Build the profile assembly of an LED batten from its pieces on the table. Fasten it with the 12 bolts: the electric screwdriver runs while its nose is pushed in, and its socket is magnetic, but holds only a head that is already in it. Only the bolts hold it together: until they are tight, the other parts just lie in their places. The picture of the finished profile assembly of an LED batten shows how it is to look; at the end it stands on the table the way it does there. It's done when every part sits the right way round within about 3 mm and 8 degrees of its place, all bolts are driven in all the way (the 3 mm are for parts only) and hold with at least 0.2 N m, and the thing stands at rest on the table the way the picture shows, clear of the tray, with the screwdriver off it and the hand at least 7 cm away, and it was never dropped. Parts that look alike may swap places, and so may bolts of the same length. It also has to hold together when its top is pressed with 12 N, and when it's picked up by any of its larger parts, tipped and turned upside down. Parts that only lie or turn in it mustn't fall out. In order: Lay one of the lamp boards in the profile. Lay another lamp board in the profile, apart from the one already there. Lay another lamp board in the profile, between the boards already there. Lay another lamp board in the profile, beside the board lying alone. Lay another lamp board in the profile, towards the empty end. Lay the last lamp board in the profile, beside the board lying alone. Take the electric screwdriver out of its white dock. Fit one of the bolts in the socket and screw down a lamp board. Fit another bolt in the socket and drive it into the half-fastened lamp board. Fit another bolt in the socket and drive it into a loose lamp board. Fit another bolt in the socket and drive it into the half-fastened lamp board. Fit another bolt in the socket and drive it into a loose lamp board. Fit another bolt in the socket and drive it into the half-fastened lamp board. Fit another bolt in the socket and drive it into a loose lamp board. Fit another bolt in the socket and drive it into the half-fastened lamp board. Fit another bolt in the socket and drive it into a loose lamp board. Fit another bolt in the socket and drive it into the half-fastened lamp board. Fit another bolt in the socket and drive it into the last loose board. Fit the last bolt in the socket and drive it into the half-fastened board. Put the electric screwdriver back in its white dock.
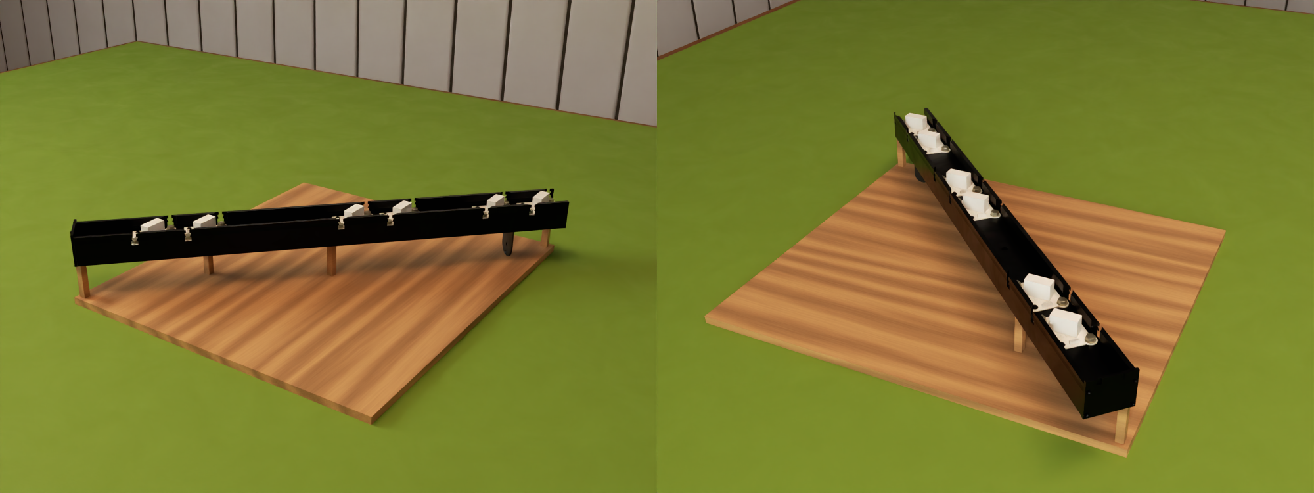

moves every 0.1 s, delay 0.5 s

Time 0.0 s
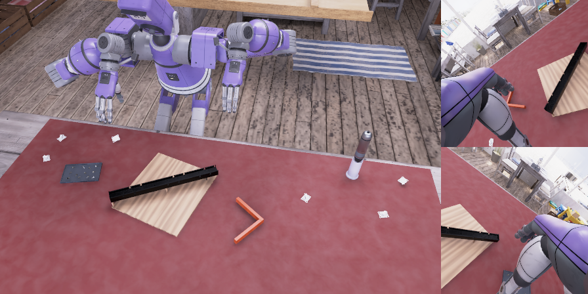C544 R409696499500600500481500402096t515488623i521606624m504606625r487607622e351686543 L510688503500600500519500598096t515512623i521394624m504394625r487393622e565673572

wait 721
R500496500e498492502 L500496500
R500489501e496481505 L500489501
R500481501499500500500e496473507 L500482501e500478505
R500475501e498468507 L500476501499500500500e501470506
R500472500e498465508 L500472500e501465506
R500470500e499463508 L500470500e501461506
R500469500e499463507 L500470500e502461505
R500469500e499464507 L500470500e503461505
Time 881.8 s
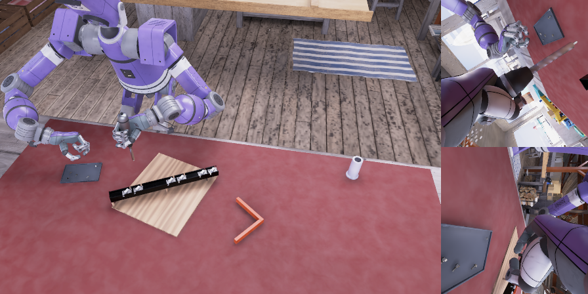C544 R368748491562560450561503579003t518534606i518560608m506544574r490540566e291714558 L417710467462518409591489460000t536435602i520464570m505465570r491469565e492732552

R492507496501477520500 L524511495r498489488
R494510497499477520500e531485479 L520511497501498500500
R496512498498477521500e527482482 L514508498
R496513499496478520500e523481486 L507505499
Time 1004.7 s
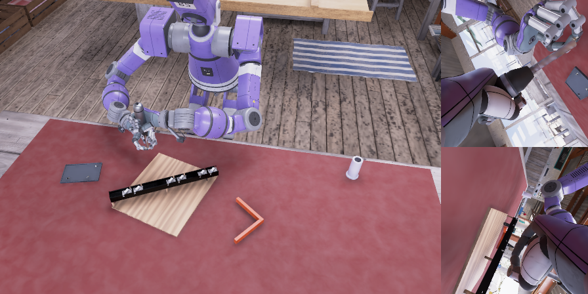C544 R428749501519526405598500519000t518539606i519551608m507545564r490542557e381733613 L417712492410517460541496409000t536435602i520464570m505465569r491468565e527728521

hold
hold
hold
Lr498489488
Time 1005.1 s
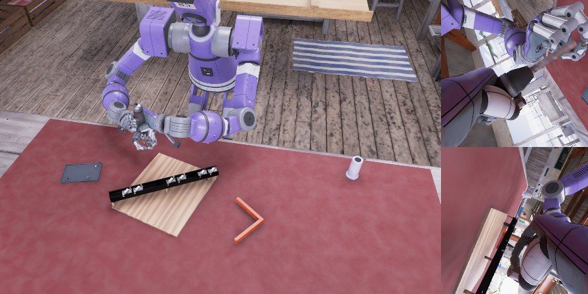C544 R428749501519526405598500519000t518539606i519551608m507545564r490542557e381733613 L415713496405516475526503403000t536435602i520464570m505465569r491468565e522727522

L500499500
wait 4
Rt500504498
hold
Lr499489487
Li501492486
Lm501491490
hold
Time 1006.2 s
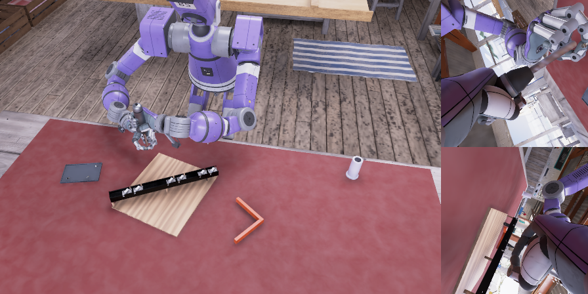C544 R428749501519526405598500519000t518539606i519551608m507545564r490542557e381733613 L415713496405517475526503403000t536435602i520464570m505465569r490468565e522727522

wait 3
Lm500491490r500489488
hold
hold
L499501498500500498500
L497502496499500496500
L496502495499501496500i502493486
L496501496499501496500
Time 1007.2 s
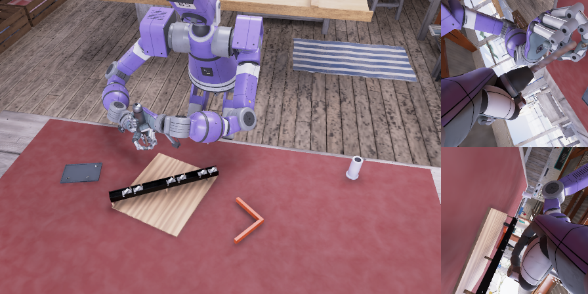C544 R428749501519526405598500519000t518539606i519551608m507545564r490542557e381733613 L415713496405517475526503403000t536435602i520464570m506465569r491468565e522727522

L497502498r499489487
L498503500
L498502502
L498501502m499492489
R500499500 L498501501
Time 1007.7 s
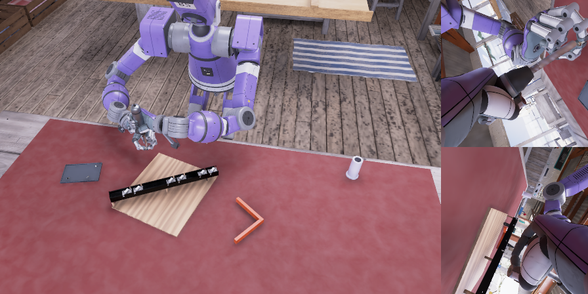C544 R428749501519526405598500519000t518539606i519551608m507545564r490542557e381733613 L414714494405520476525501403000t536435602i520464570m506465569r491468565e521725520

hold
L499500501
L499500501
L499501501r498489488
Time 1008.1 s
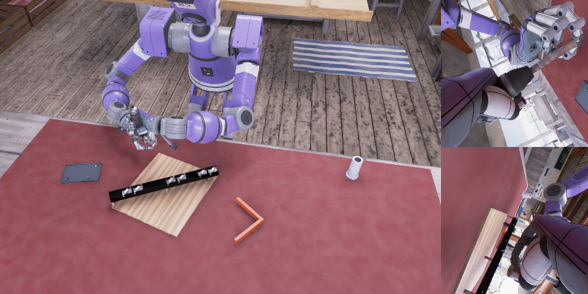C544 R428749501519526405598500519000t518539606i519551608m507545564r490542557e381733613 L412715494405521476525500403000t536435602i520464570m506465569r491468565e520725520

L499501501
L499501500
L500501499m501491489
L501500499
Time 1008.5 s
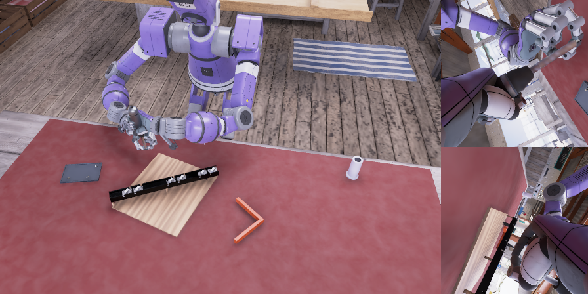C544 R428748501519526405598500519000t518539606i519551608m507545564r490542557e381733613 L412715494405521476525500403000t536435602i520464570m505465569r491468565e519725520

L502500499
L503500501
L502500502r499489487
L500500502
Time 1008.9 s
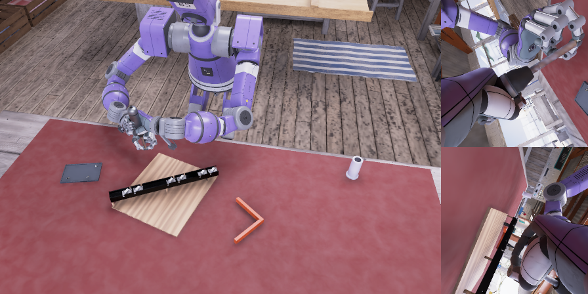C544 R428749501519526405598500519000t518539606i519551608m507545564r490542557e381733613 L411716494405521476525500403000t536435602i520464570m505465569r490468565e519725520

L499499502t498495497
L499499501
L499499500
Lr500489488
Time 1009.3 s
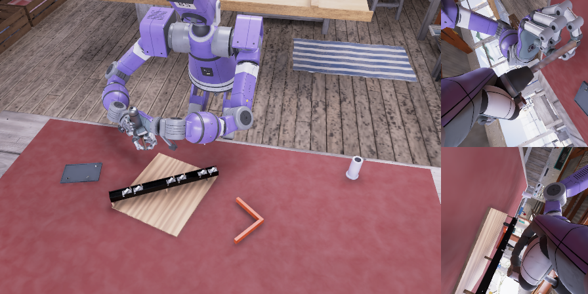C544 R428749501519526405598500519000t518539606i519552608m507545564r490542557e381733613 L412716494405521476525500403000t536435602i520464570m506465569r490468565e519725521

L501499499
hold
L500498500
L500496500m500491490
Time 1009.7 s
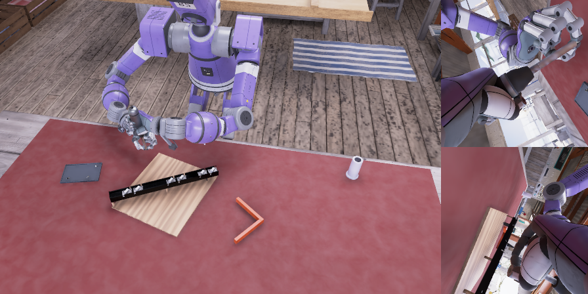C544 R428748501519526405598500519000t517539606i519552608m507545564r490542557e381733613 L412716495405521476525500403000t536435602i520464570m506465569r491468564e519726521

L500495500
L500494500
Ri501496498 L500494499m499492489r499489487
Ri501496498 L500493499
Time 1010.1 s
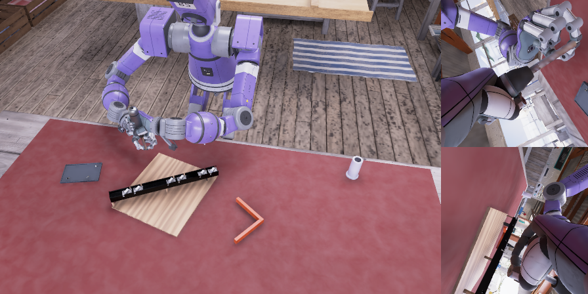C544 R428748501519526405598500519000t517539606i519552608m507545564r490542557e381733613 L412716494405521476525500403000t536435602i520464570m506465569r491468565e519726521

L500493499
L500495500
hold
hold
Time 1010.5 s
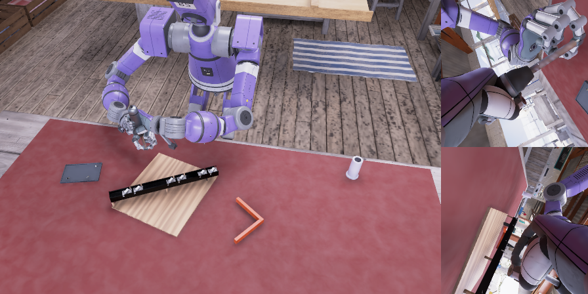C544 R428748501519526405598500519000t517540606i519551608m507545564r490542557e381733613 L412715494405521476525500403000t536435602i520464570m506465569r491468565e519725520

Lr498489488
Lm500491490
hold
hold
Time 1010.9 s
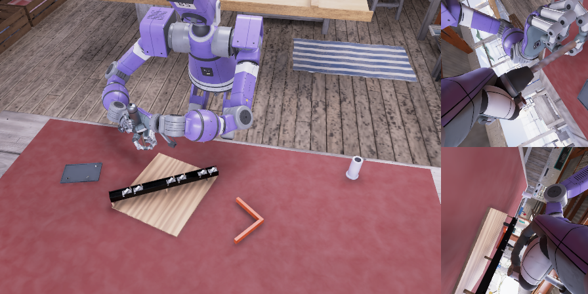C544 R428748501519526405598500519000t518540606i520550608m507545564r490542557e381733613 L411712494405521476525500403000t536435602i520464570m505465569r491468565e519724520

hold
Lm501492489
Lr499489487
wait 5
Lr500489488
hold
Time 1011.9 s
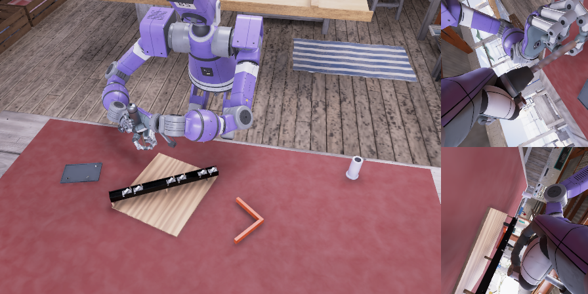C544 R428748501519526405598500519000t518540606i520550608m507545564r490542557e381733613 L411712494405521476525500403000t536435602i520464570m506465569r491468565e519724520

hold
Lm500491490
hold
hold
Lr499489487
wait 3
Lm499492489
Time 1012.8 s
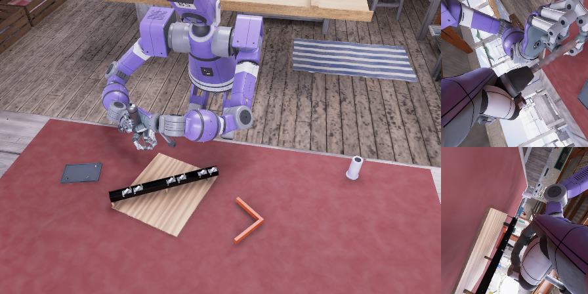C544 R428748501519526405598500519000t518540606i520550608m507545564r490542557e381733613 L411712494405521476525500403000t536435602i520464570m506465569r491468565e519724520

hold
Li501493486
hold
Lr498489488
hold
hold
Lm501491489
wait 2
